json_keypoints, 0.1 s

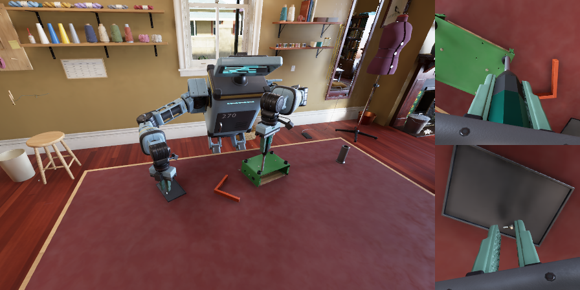R 520 -479 34, 0 0 -100, 53 85 0, 20. L 585 -22 235, -1 0 -100, 48 -88 0, 31. Base. Camera 1260 -399 688, -84 20 -51, 23 97 0
{"right": {"points": [519.8, -479.1, 154.0, 509.8, -495.7, 33.9, 530.9, -462.0, 34.1]}, "left": {"points": [585.5, -22.0, 354.9, 597.0, -44.4, 234.8, 572.6, 0.6, 235.0]}, "base": [0.0, 0.0, 0.000]}

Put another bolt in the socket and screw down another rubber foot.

{"right": {"points": [519.8, -479.1, 151.0, 509.8, -495.7, 30.9, 530.9, -462.0, 31.1]}, "left": {"points": [582.2, -23.3, 355.9, 590.1, -38.6, 235.8, 573.3, -7.6, 235.9]}, "base": [0.0, -0.2, 0.000]}
